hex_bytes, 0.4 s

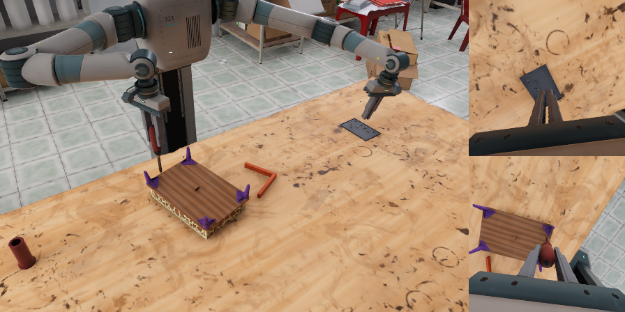R -255 702 984, 0 100 0, -80 0 59, 35. L 553 837 1344, -19 97 13, -95 -15 -28, 6. Base. Camera 1684, 0 62 79, 100 0 0

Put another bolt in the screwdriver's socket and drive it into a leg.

7FD801807800800800FFF81178F8F98D0789707EF8800800800
